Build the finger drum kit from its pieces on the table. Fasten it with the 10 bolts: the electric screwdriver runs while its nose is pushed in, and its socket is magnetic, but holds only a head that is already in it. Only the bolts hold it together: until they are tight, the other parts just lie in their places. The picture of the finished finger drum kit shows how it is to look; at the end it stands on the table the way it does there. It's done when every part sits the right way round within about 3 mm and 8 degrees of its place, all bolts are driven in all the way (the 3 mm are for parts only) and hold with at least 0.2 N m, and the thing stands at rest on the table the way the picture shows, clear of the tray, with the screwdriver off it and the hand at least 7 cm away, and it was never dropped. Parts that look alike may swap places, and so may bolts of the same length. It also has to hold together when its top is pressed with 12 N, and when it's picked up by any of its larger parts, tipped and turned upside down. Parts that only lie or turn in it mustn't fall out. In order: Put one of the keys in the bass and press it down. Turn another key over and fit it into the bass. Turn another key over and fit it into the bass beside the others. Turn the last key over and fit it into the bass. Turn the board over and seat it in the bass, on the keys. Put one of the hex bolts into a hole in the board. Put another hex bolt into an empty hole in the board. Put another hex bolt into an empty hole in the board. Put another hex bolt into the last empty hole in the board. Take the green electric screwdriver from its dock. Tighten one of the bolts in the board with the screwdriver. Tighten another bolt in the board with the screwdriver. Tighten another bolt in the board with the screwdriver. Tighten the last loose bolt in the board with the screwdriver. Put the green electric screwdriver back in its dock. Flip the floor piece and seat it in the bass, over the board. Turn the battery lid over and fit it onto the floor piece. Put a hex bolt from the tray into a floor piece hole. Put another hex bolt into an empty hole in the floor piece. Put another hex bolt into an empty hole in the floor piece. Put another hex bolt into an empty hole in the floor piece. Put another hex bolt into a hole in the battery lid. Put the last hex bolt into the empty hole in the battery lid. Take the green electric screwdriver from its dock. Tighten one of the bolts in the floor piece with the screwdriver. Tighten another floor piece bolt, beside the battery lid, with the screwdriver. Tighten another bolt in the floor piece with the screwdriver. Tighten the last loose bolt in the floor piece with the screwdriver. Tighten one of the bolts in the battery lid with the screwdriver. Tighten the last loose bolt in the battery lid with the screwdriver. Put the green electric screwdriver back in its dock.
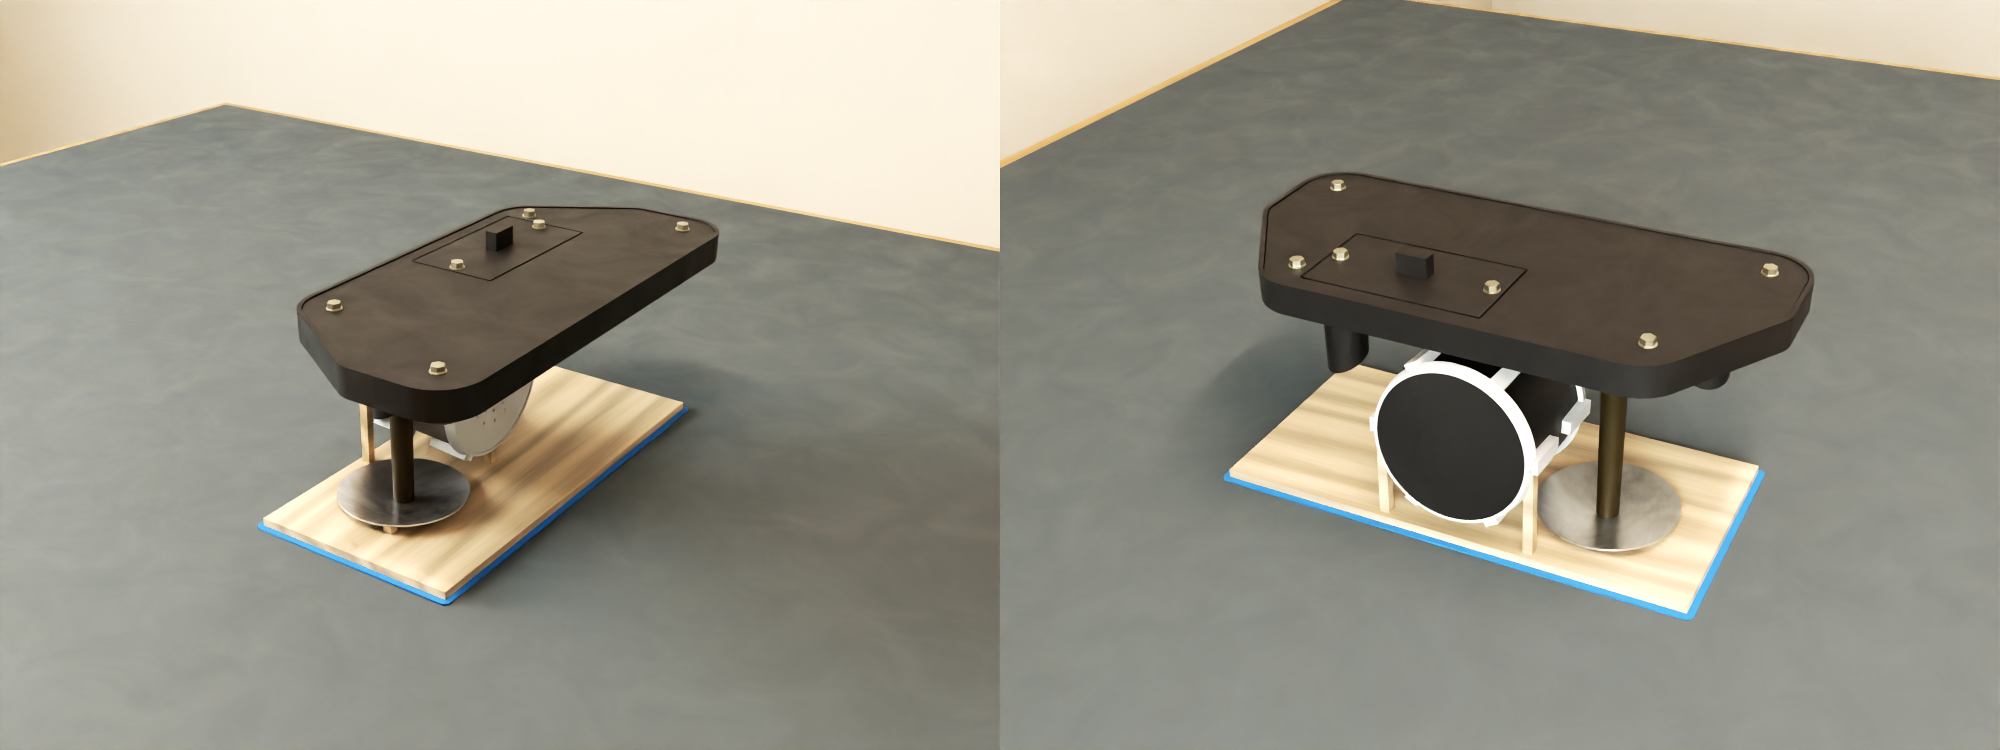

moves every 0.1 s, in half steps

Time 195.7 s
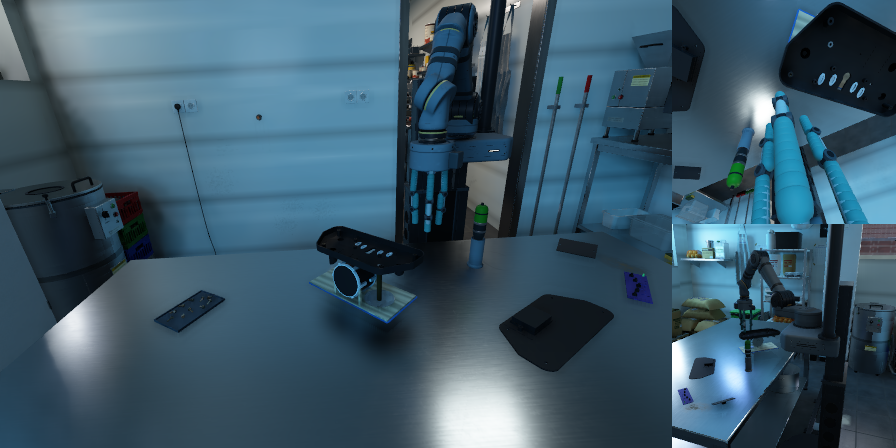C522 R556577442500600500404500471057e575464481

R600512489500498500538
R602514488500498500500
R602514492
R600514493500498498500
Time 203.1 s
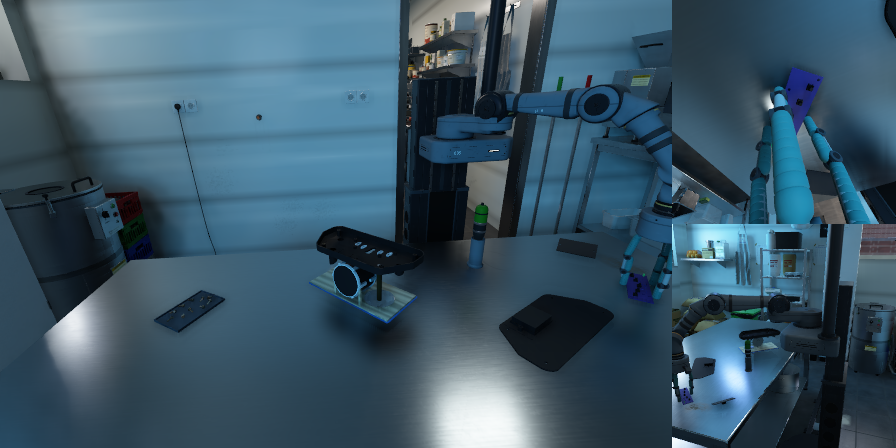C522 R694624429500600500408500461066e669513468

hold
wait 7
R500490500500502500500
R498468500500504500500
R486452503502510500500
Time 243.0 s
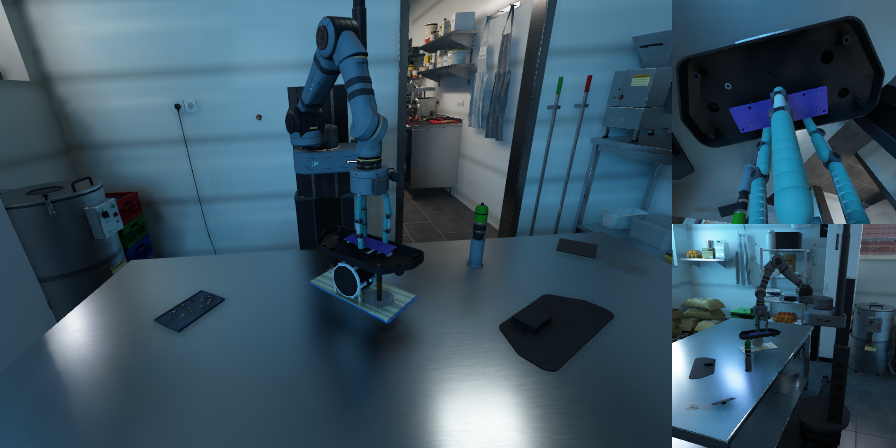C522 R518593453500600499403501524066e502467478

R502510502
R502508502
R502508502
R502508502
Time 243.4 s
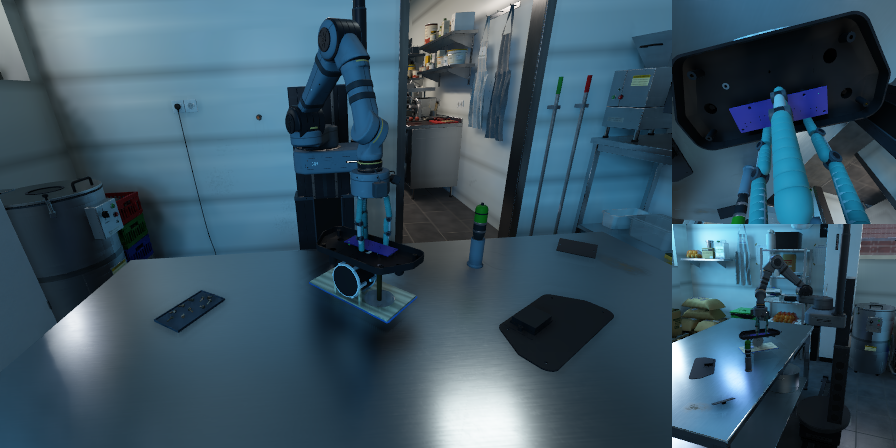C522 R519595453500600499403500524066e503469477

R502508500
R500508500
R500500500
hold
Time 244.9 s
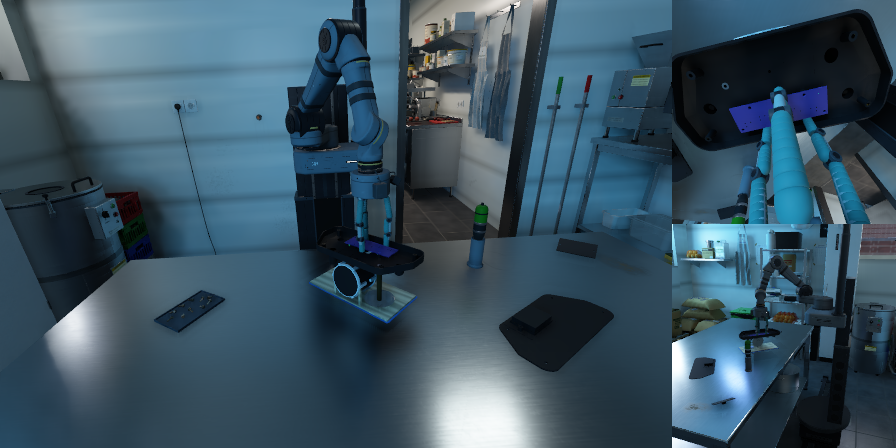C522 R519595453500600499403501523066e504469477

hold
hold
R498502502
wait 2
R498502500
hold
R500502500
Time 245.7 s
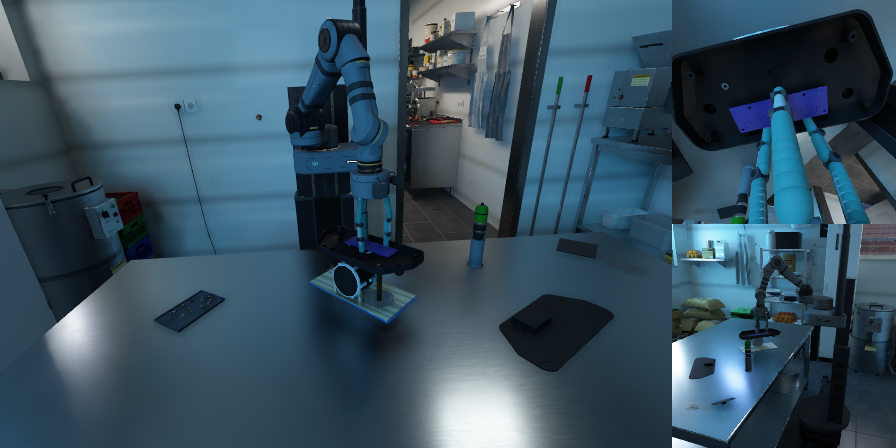C522 R519595453501600499403501523066e503469477

hold
hold
hold
hold
R498502500
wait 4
Re509496494
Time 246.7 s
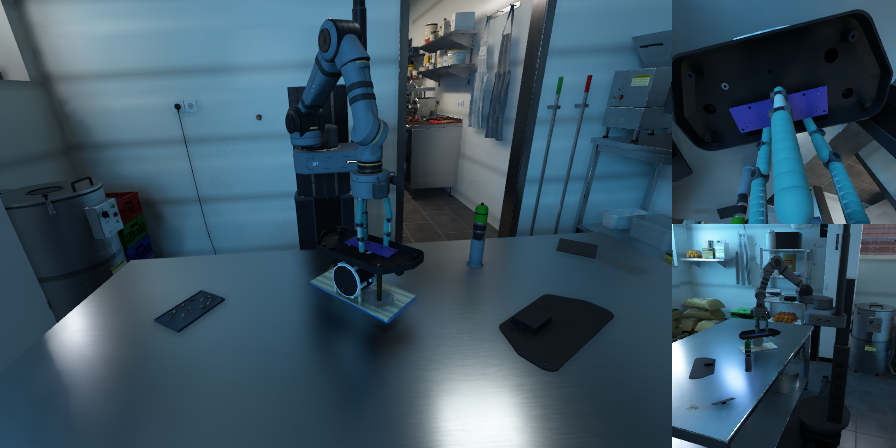C522 R519595453501600500403501523066e503469477

hold
hold
hold
hold
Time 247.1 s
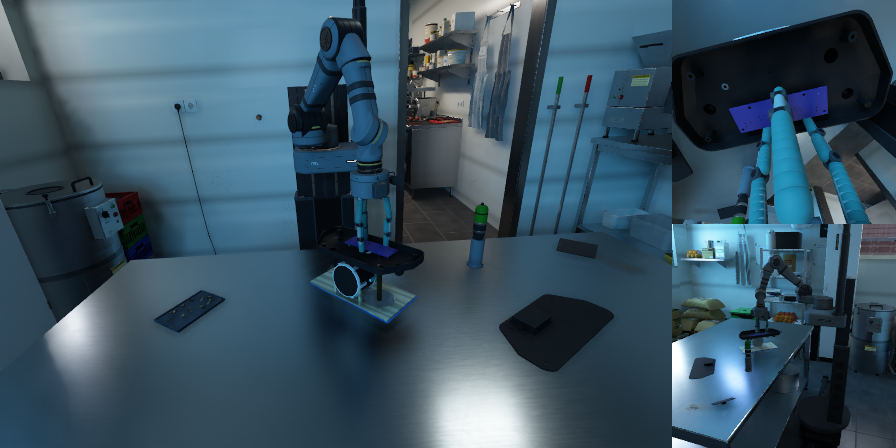C522 R519595453501600499403501524066e504468476

hold
hold
R498502500
R496502503
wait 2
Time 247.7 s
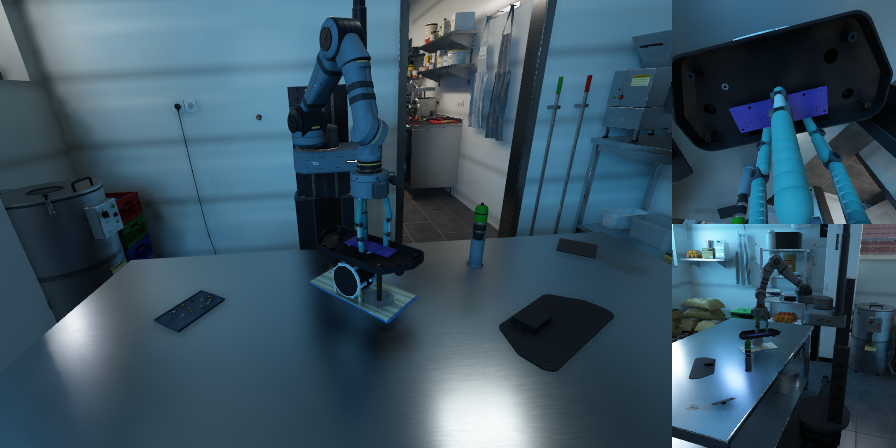C522 R519595453501600499403501524066e504468476

R498504502
R498502500
R500502500
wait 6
R498504500
hold
hold
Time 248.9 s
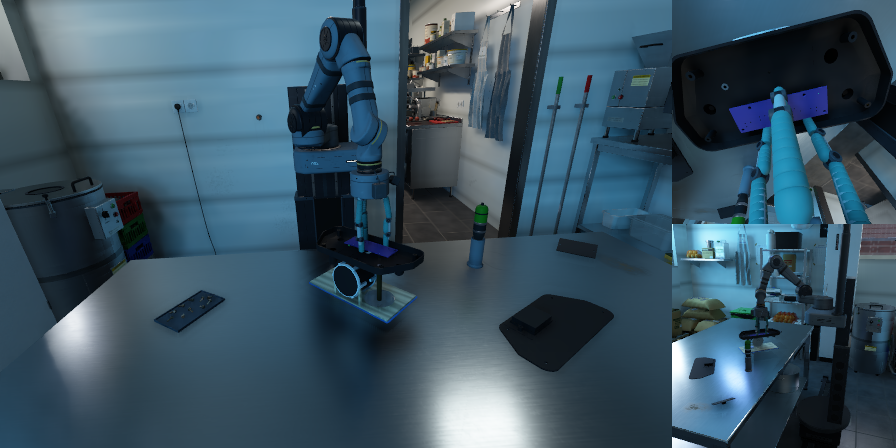C522 R519595453501600499403501524066e504469476

Re509498496
hold
R500502500498500500500
hold
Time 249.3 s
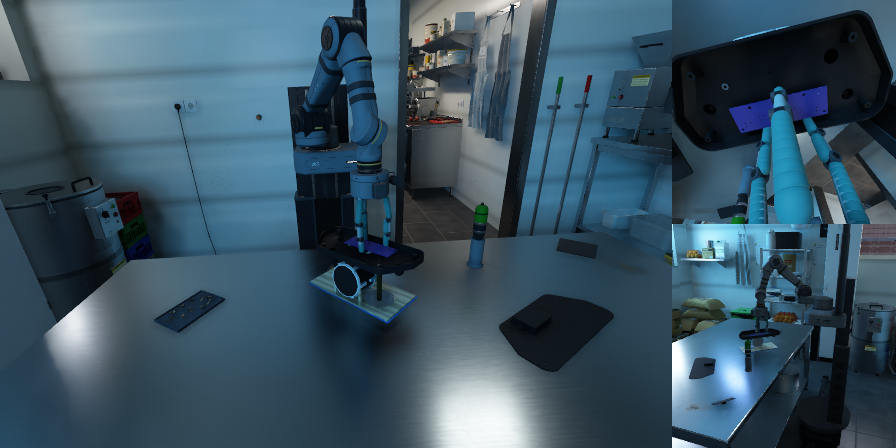C522 R519595453501600499403501523066e505468476

hold
hold
hold
hold
hold
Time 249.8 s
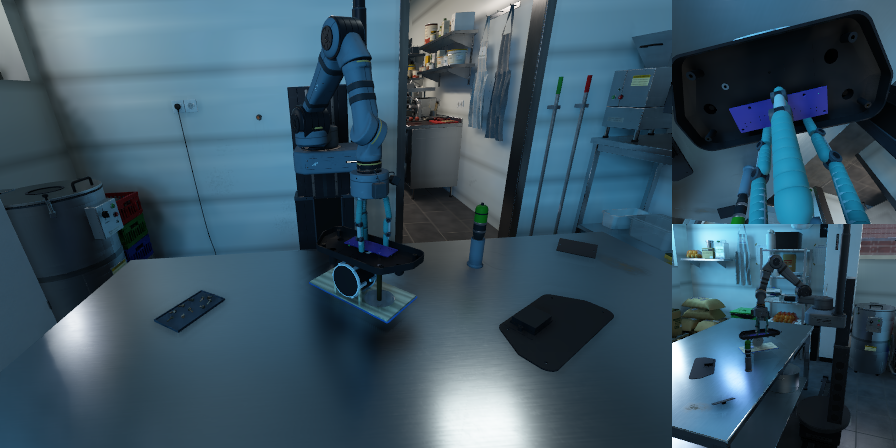C522 R519595453501600499403501523066e505468476

R498502500500500500514
R498500500500500500505
hold
R500498500
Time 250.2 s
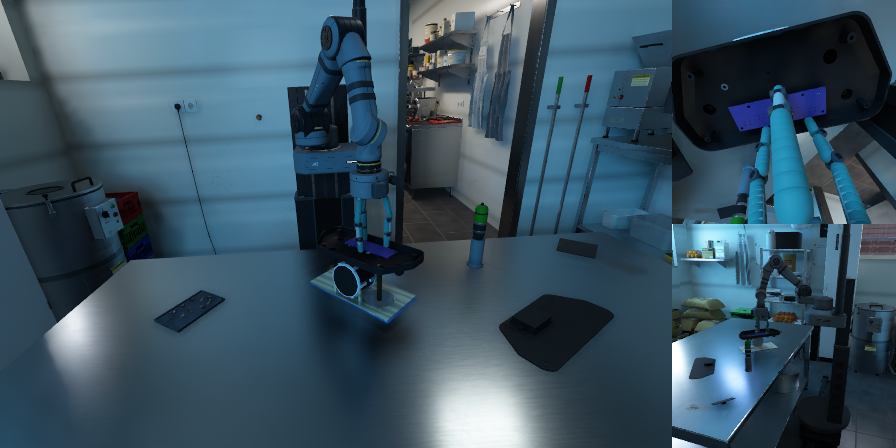C522 R518595454501600499403501523071e505468476

R502496500
R500488500
R500480500
R500474500
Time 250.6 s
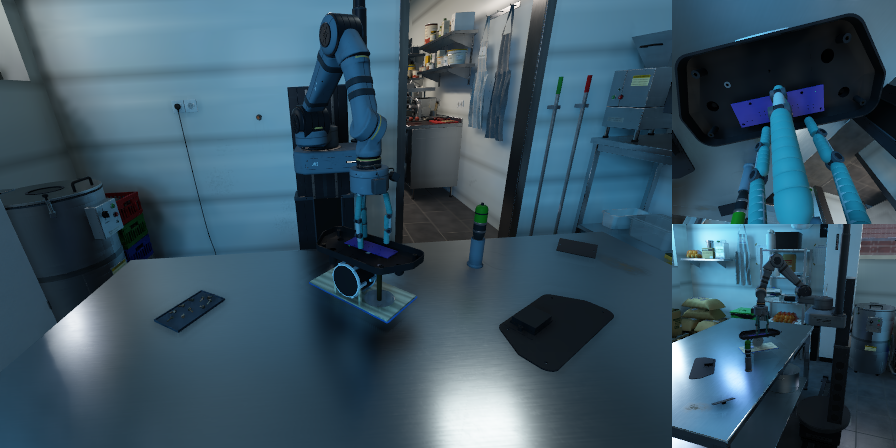C522 R518592454501600499403501523071e504466478

R500474500
R500474500
R500478500
R500488500
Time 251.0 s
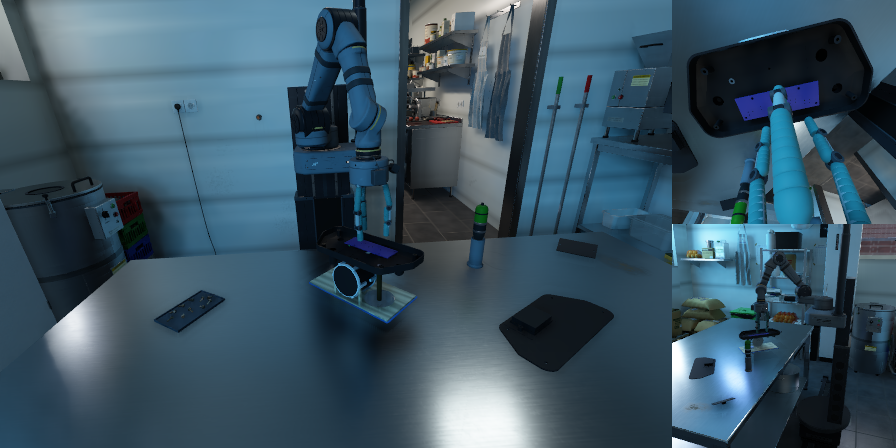C522 R518587454501600499403501523071e502463481

hold
hold
hold
hold
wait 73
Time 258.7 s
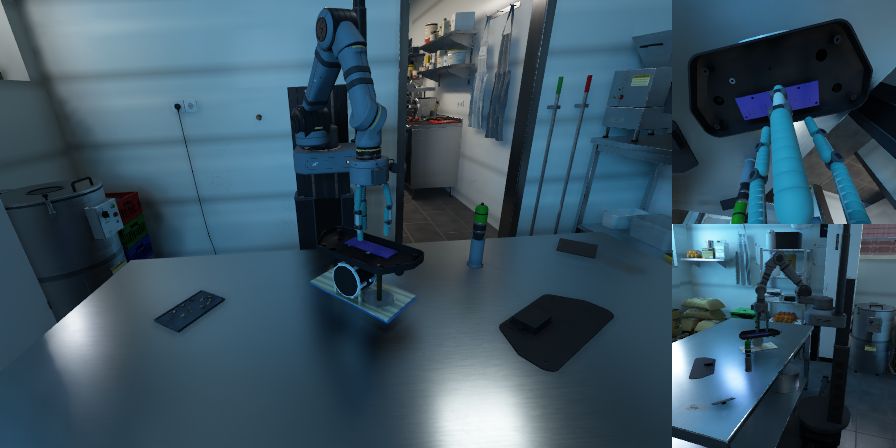C522 R518587454501600499403501523071e502462481

R500494500
R500484500
R500484500
hold
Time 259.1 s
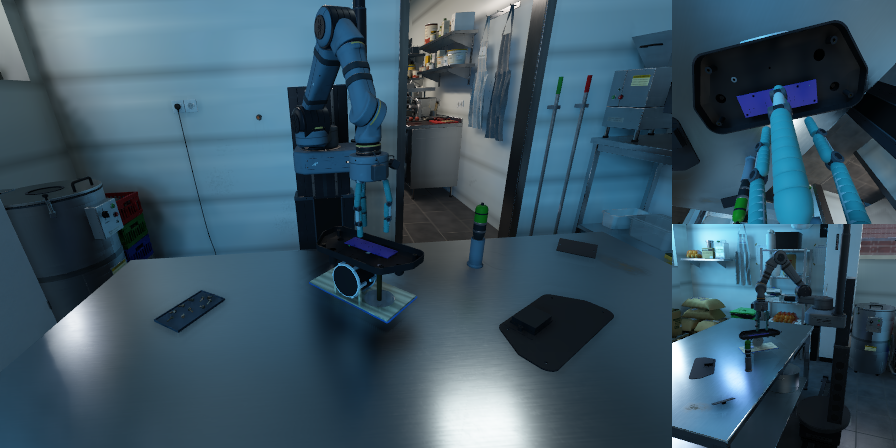C522 R518584454501600499403501523071e501461483

hold
hold
hold
hold
B500493500
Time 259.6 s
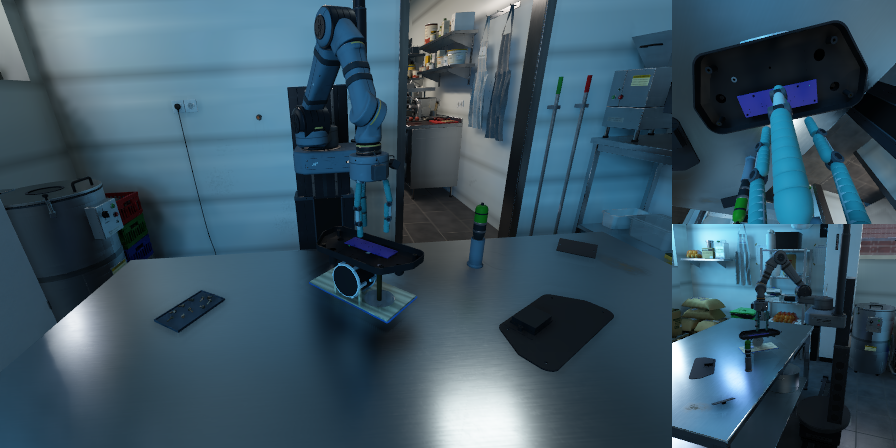C522 R518584454501600499403501523071e501461483

B500478500
B500463500
B499454500
B499453500
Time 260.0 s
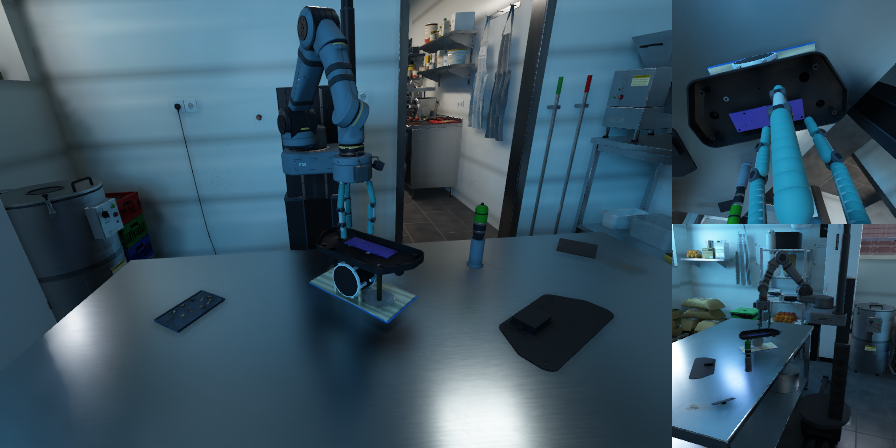C522 R504584453501600499403501523071e488461482

B500461500
B500476500
R506500499
hold
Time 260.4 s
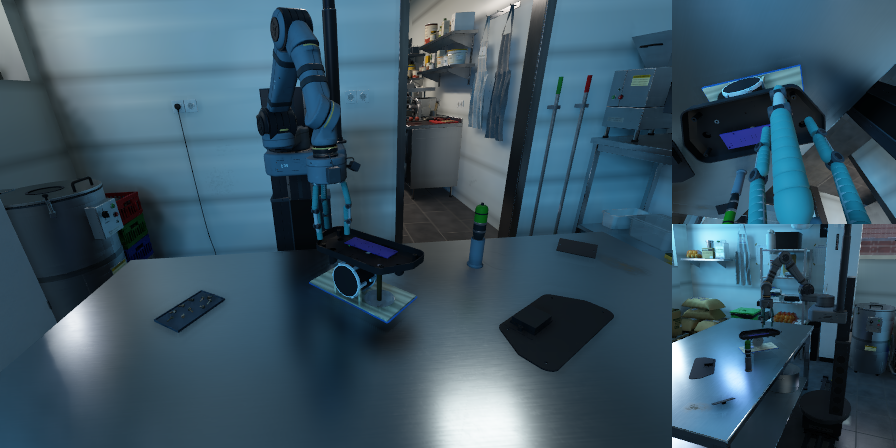C522 R492584453502600499403502523071e475461482

hold
hold
hold
hold
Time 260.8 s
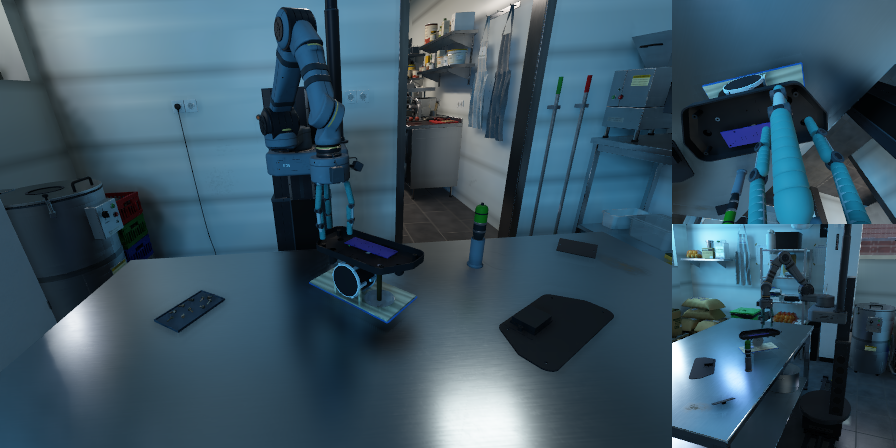C522 R493584453501600499403501523071e476461482

hold
hold
hold
hold
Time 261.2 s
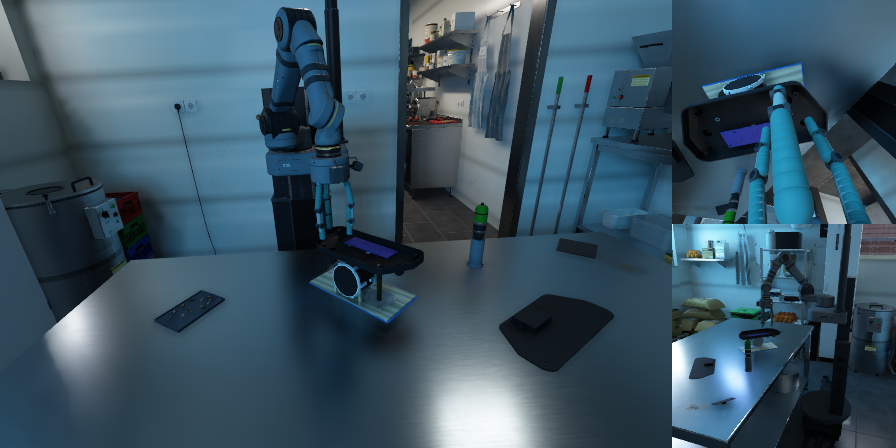C522 R493584453501600499403501523071e476461482

hold
hold
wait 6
R496494499500500500460
R487482498500502500460
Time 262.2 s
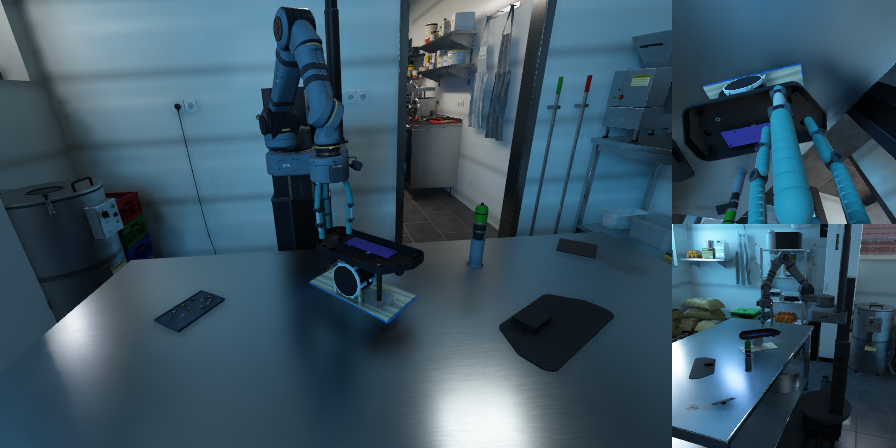C522 R493583453501600499403501523067e476461482

R469478496500506500460
R442488493500512500500
R418500489502518500500
R406508486502522500500
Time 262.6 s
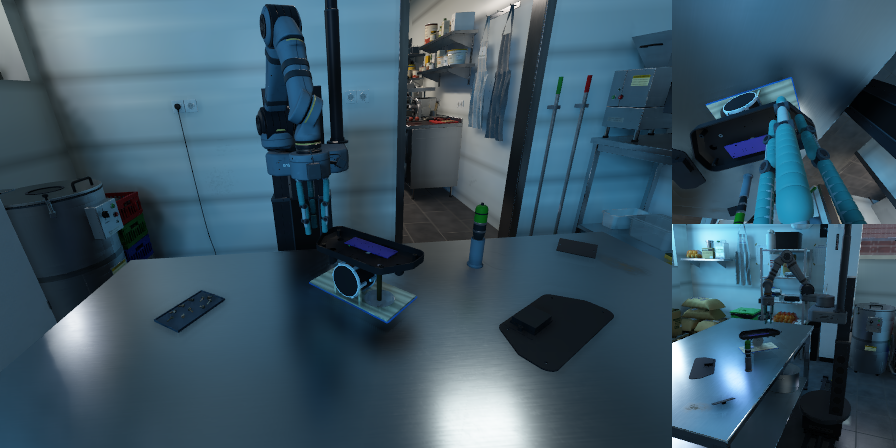C522 R479581451501600499406501534031e467459483

R402514486500524500500
R402516488500528500500
R400516489500530502500
R402516486500530502500
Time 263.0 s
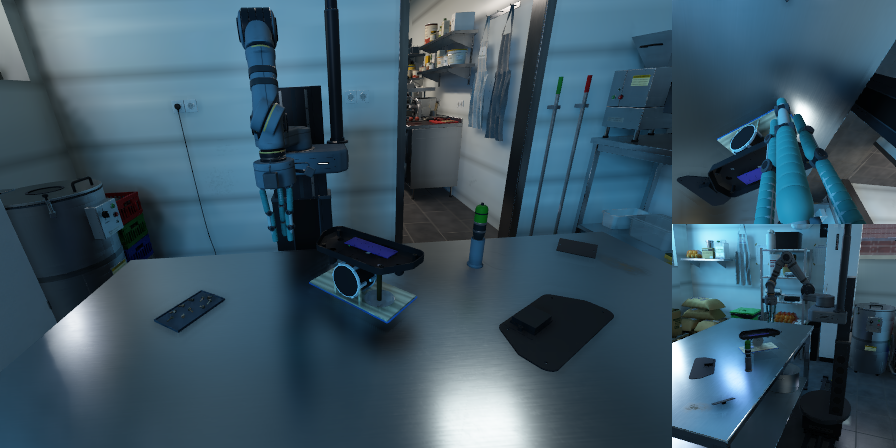C522 R457585448501600499415501553031e453460480

R403516484500532500500
R402516486500534500500
R400516487500532502500
R400516487500532502500
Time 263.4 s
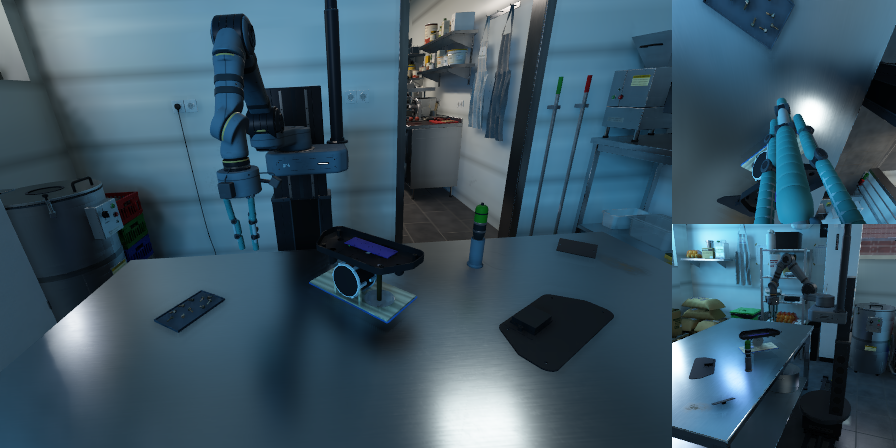C522 R435588445501600500431501572031e439464476

R402518486500532502500
R401518485498532502500
R401518485498532502500
R402518486500532502500
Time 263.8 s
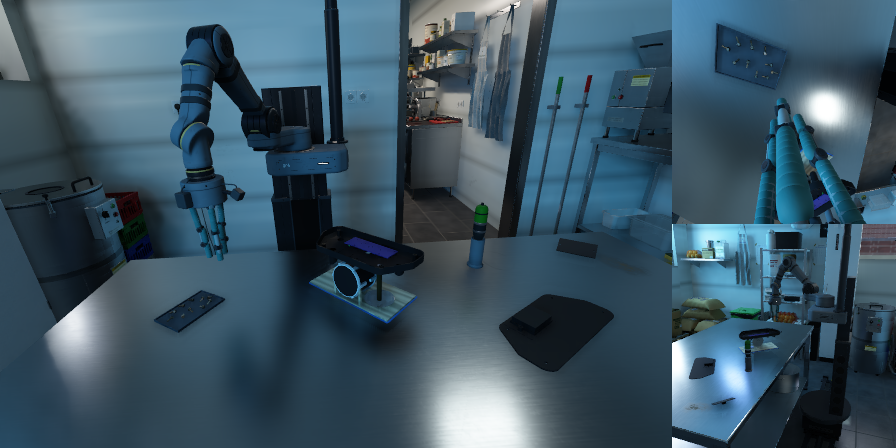C522 R414592442501600500451500587031e425469474

R402518486500530502500
R402518486498526500500
R408516487498524500500
R420514489500520502500
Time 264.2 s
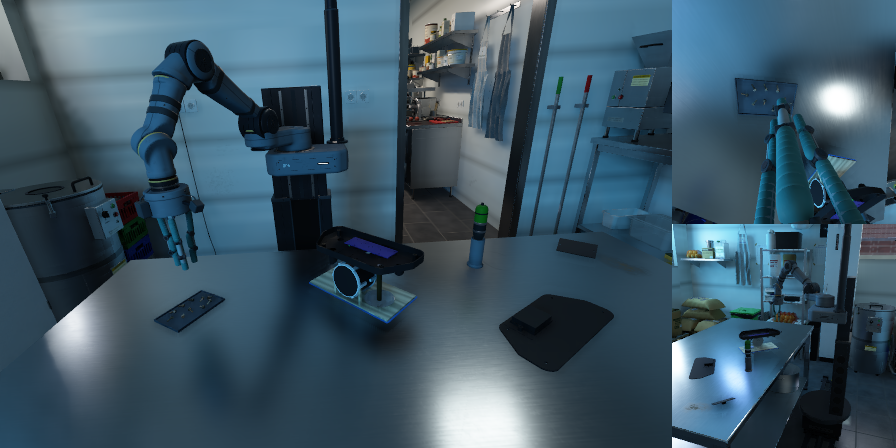C522 R393596439501600500469500595031e411476473

R435512490500514502500
R449510491498510502500
R464506495498506502500
R484502499
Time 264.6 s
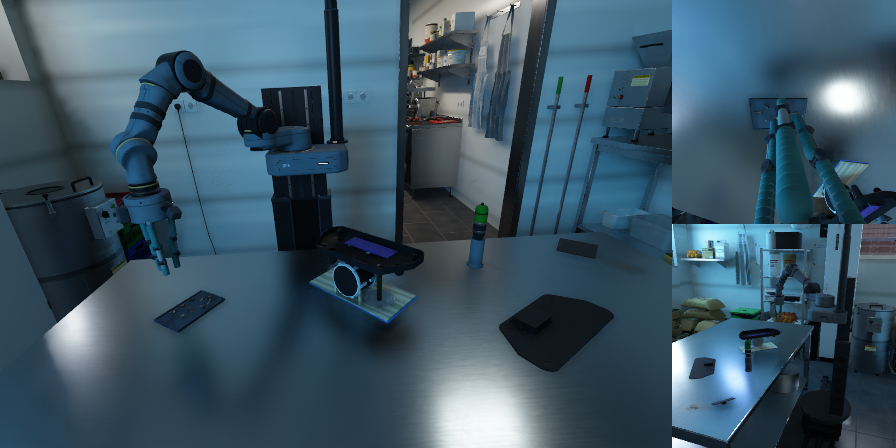C522 R383598438501600501476500597031e404482473

R496500499
hold
hold
hold
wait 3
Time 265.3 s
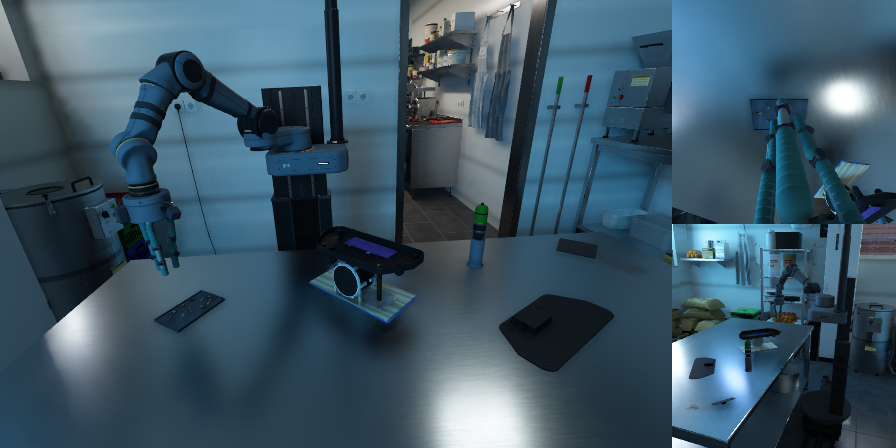C522 R383598438500600500475500597031e404482473

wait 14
R500500500500502500526
R505496493500500500500
R511494484500498500500
R523508469500492500500
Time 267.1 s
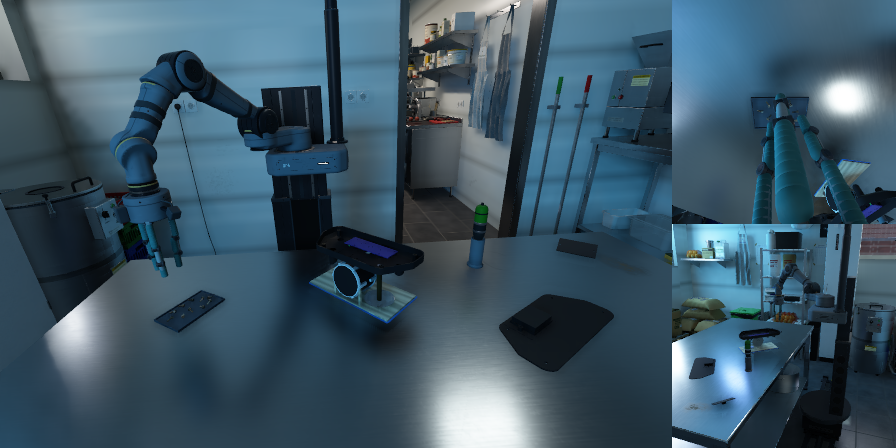C522 R384597436500600500475500597050e405482473

R532528455500488500500
R536542446500484500500
R538550444500482500500
R535548448498482502500
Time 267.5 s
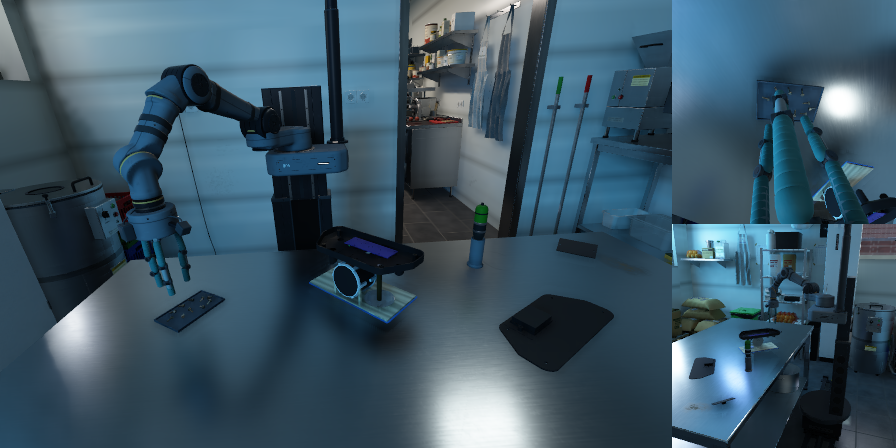C522 R392605425501600501465499593057e409492464

R527544458498486502500
R517540474498492500500
R508536486
R503522495
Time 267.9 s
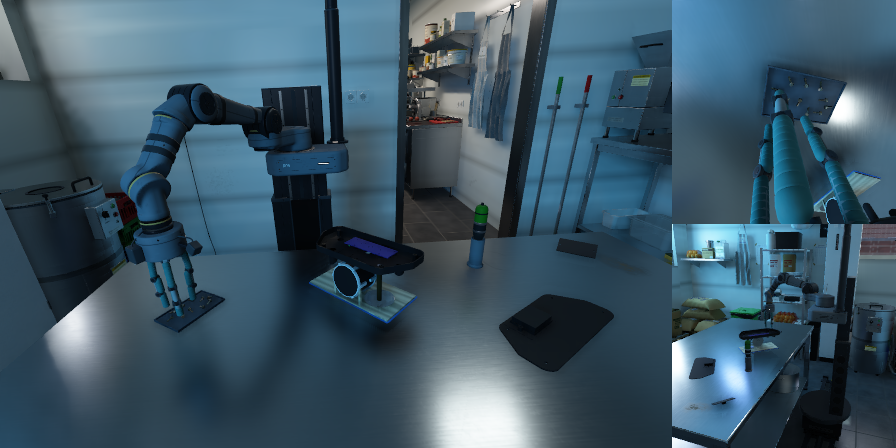C522 R396615419500600501458499591057e413501459

R502508498
hold
hold
hold
hold
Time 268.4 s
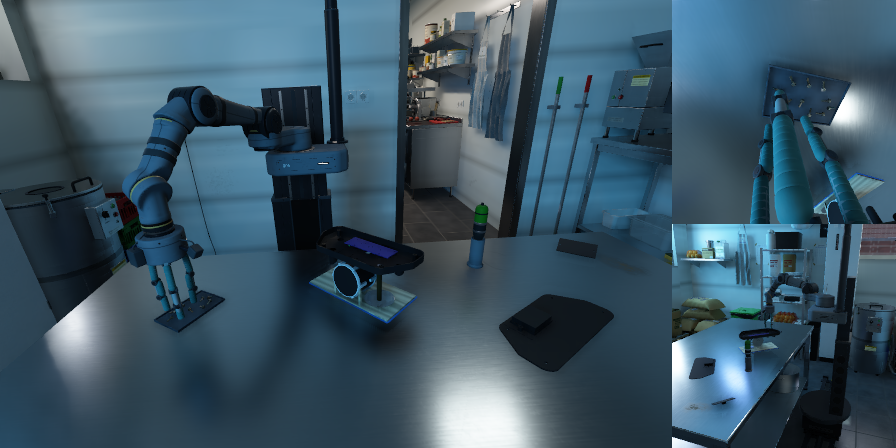C522 R396616419500600500458500591057e413502459

hold
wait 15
R500500500500500500461
R500504500499500504500
R500508500497502507500
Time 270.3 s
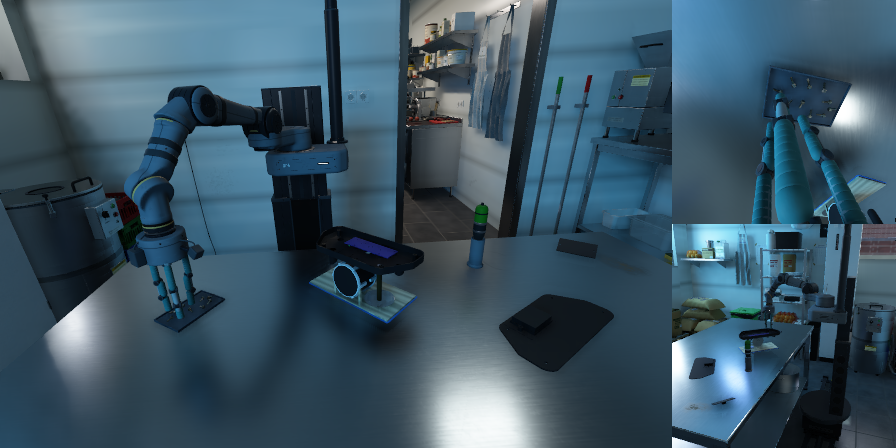C522 R396616419498600499458500591042e413502459

R500510500496502509500
R498510502496502509500
R500510502496502509500
R502508500498502509500
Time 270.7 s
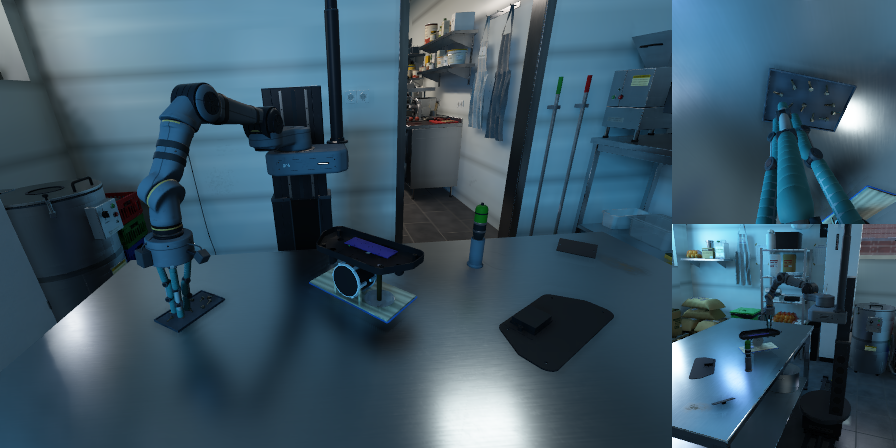C522 R396618419491600496460500592018e415500458

R502508500498502509500
R500510500497502507500
R498510500497500505500
R500508502498500502500
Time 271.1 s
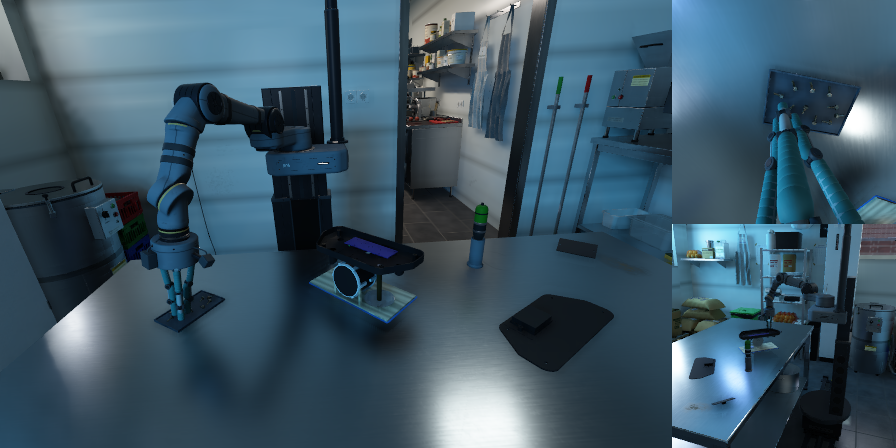C522 R396620419487599494461500592018e418501457

R502508500
R500508500
R500508500
R500508500
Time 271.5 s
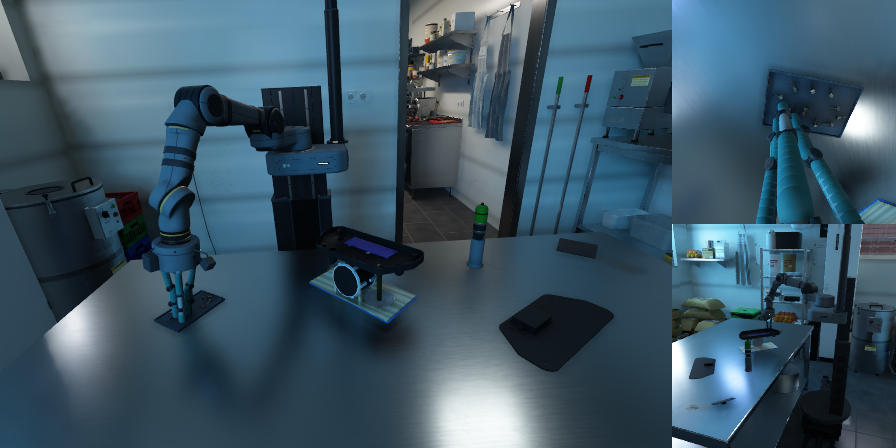C522 R396622419487599495461500592018e418502457

R500508498
R500508498
R500500500
hold
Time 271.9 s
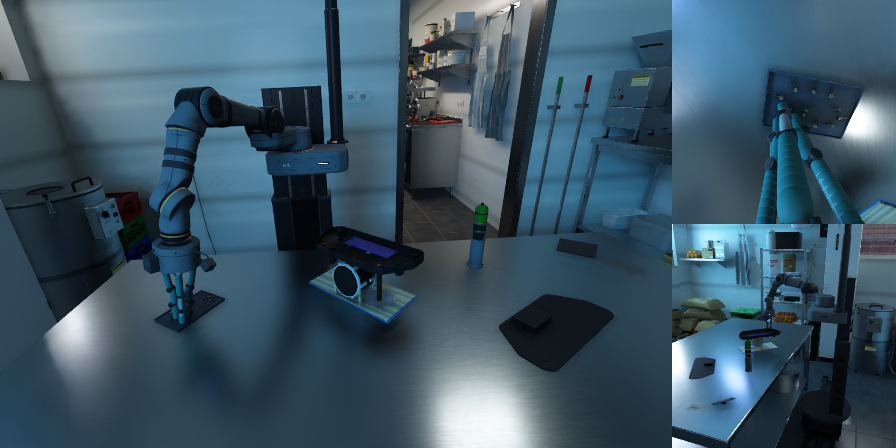C522 R396623419487599495461500592018e418503457

hold
hold
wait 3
R500500500500500500490
hold
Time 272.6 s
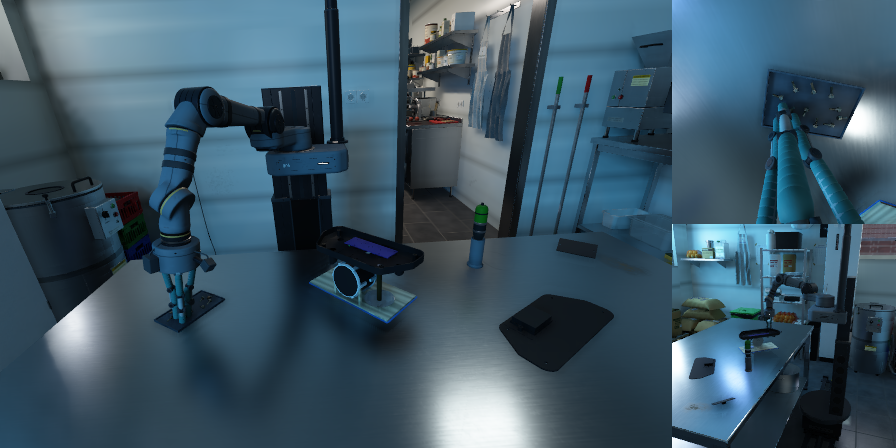C522 R396623419487599494461500592013e418503457

R500502500
hold
hold
hold
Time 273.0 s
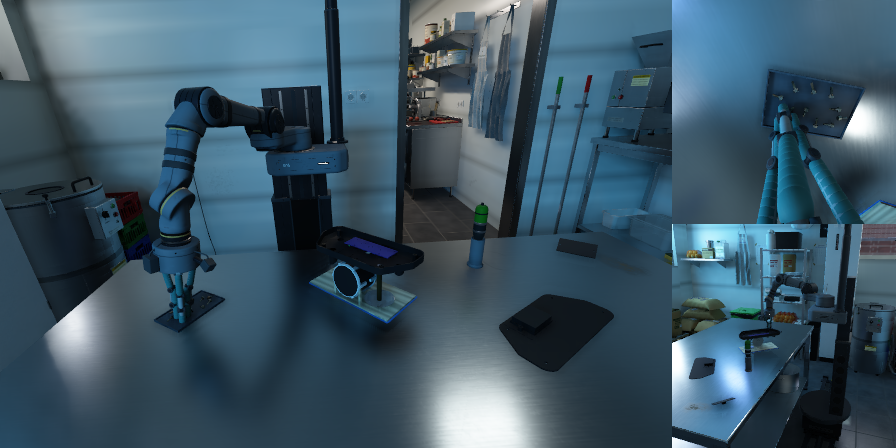C522 R396623419487599494461500592012e418503457

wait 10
R500500500
R502484500502498500500
R504464501502496498500
R524450510505488495500
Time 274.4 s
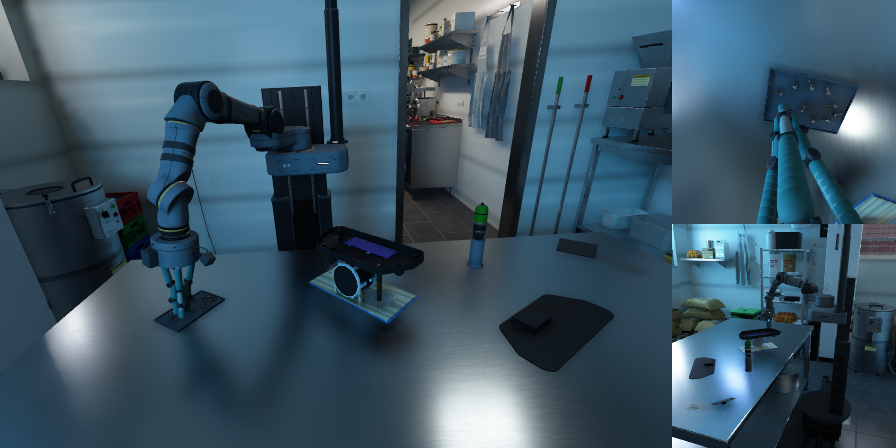C522 R397618419488599495458500591012e418500458

R546446518508478490500
R570450525511470486500
R585458530512464479500
R590466533513460473500
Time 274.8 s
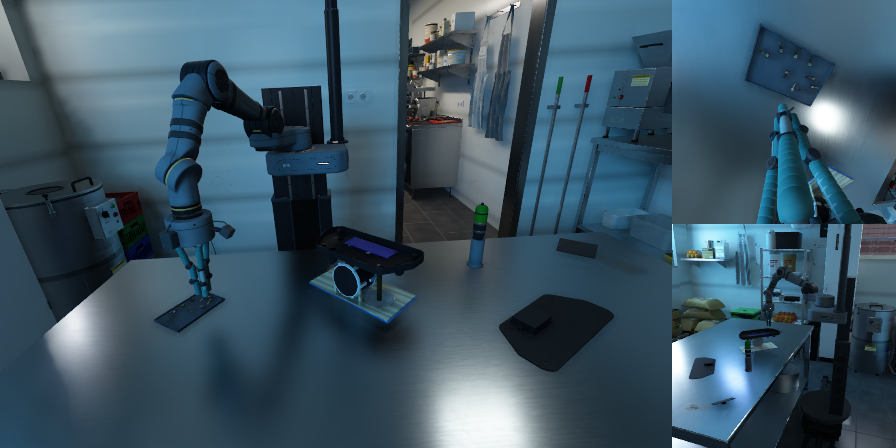C522 R413607425500600501438499578012e422489460

R592468535512458469500
R597470536509460464500
R599472536506460458500
R599472536501462453500
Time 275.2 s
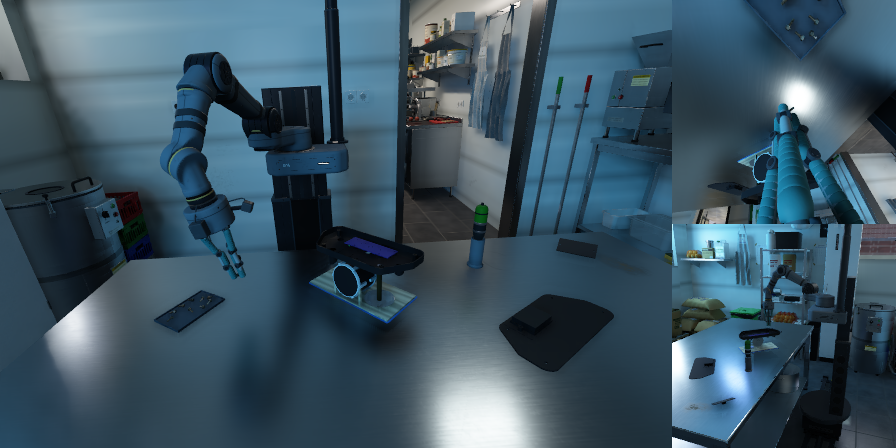C522 R434601433524596510418515556012e424485462

R599472536496466450500
R599472536493468444500
R598472534489472443500
R600472534486480440500
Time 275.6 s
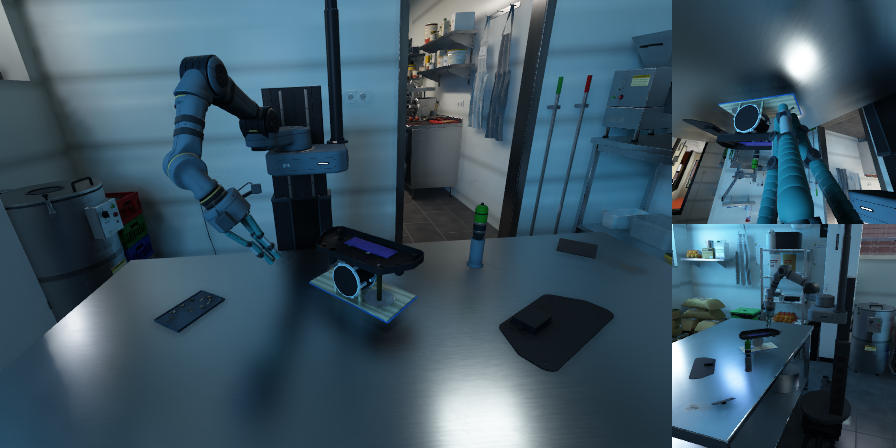C522 R455595440557581513421550535012e421486463

R598470534484486440500
R596468534480490441500
R596468532479494445500
R596468530480498449500
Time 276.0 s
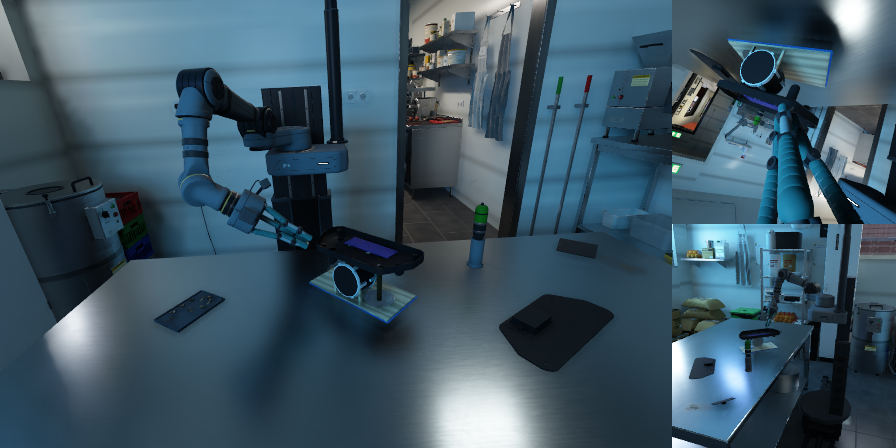C522 R477588448585553509447582520012e419492462

R596472530481500455500
R592476531480500461500
R588480532480500469500e540540488
R579490528484498479500
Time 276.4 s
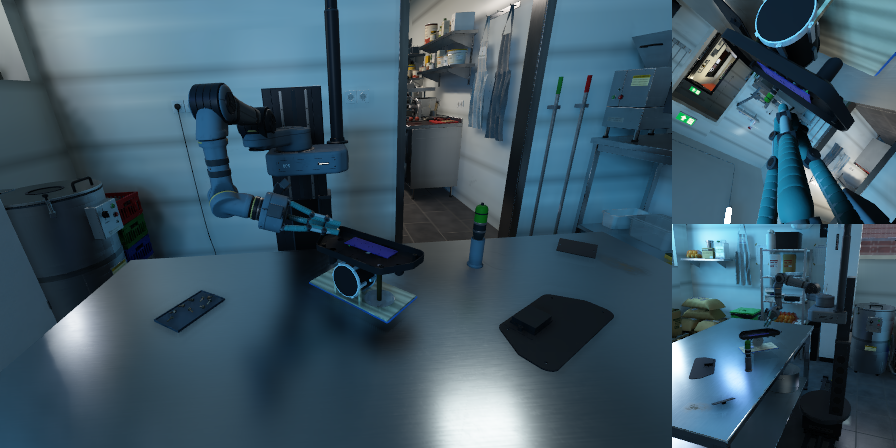C522 R496583454595530503469595506012e425501458

R566500524487498484500
R542516516490500490500
R518528507493500493500
R502522502
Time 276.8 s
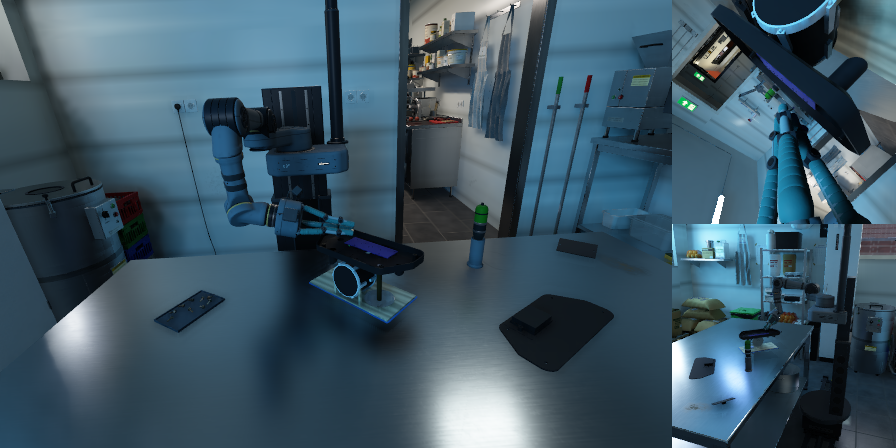C522 R504586457597523502477597500012e432509456

hold
hold
hold
hold
hold
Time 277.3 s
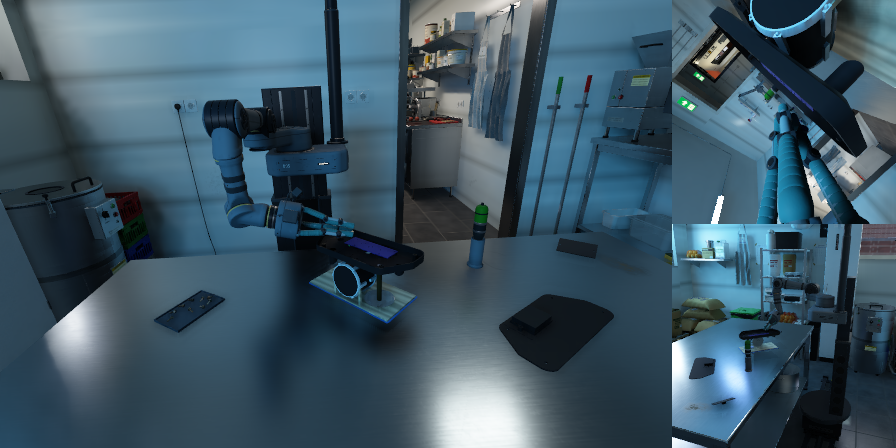C522 R504587457597524502476597500012e432510456

hold
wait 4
R502502508
R506504521
R510508531
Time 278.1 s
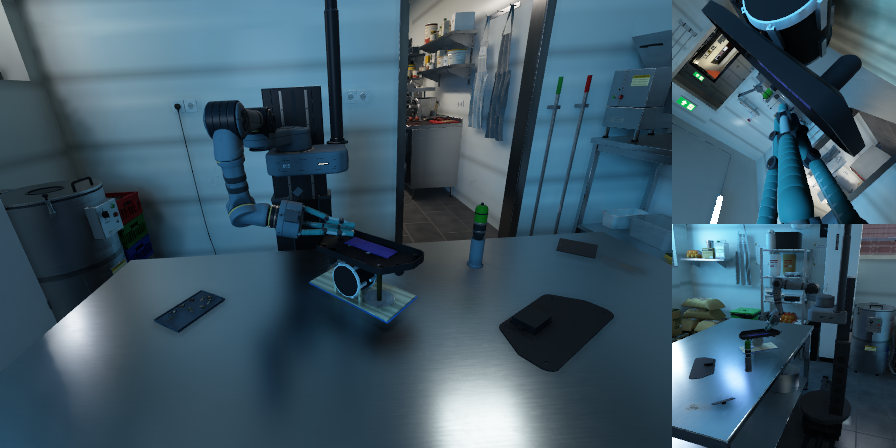C522 R505588460597524502476597500012e433511456

R511510537
R508512533
R506514521
R502512510
